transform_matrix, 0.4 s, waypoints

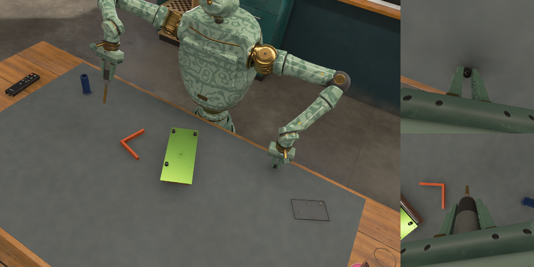R 471 -315 1047, 30 0 -95, -1 -100 0, 33. L 259 469 776, 0 0 -100, 25 -97 0, 16. Base. Camera 1312 567 1930, -63 -30 -71, -51 85 9
right matrix: 0.953 -0.006 0.303 0.471 -0.006 -1.000 -0.001 -0.315 0.303 -0.001 -0.953 1.047; gripper: 0.033
left matrix: 0.967 0.253 -0.001 0.259 0.253 -0.967 -0.002 0.469 -0.001 0.001 -1.000 0.776; gripper: 0.016
base: 0.000 0.000 0.000

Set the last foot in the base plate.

right matrix: 0.953 -0.006 0.303 0.471 -0.006 -1.000 -0.001 -0.315 0.303 -0.001 -0.953 1.048; gripper: 0.023
left matrix: 0.967 0.253 0.001 0.258 0.253 -0.967 -0.002 0.469 0.000 0.002 -1.000 0.783; gripper: 0.012
